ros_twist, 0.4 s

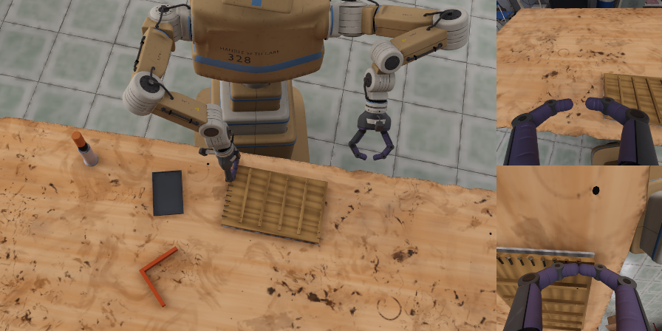R 394 -87 23, 11 22 -97, -97 25 -5, 0, tips 0 -8 130, 0 6 130. L 458 298 233, 74 -6 -67, -9 -100 0, 17, tips 0 17 130, 0 -16 130. Base. Camera 1052 -116 1742, -37 4 -93, 5 100 2

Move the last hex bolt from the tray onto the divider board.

right_twist: {linear: {x: 0.000, y: 0.000, z: 0.000}, angular: {x: 0.00, y: 0.00, z: 0.00}}
right_gripper: {position: 0.004}
right_thumb: {thumb_x: 0.000, thumb_y: -0.009, thumb_z: 0.001}
right_index: {index_x: 0.000, index_y: 0.013, index_z: 0.001}
left_twist: {linear: {x: 0.000, y: 0.000, z: 0.000}, angular: {x: 0.00, y: 0.00, z: 0.00}}
left_gripper: {position: 0.017}
left_thumb: {thumb_x: 0.000, thumb_y: 0.000, thumb_z: 0.000}
left_index: {index_x: 0.000, index_y: 0.000, index_z: 0.000}
cmd_vel: {linear: {x: 0.000, y: 0.000}, angular: {z: 0.000}}
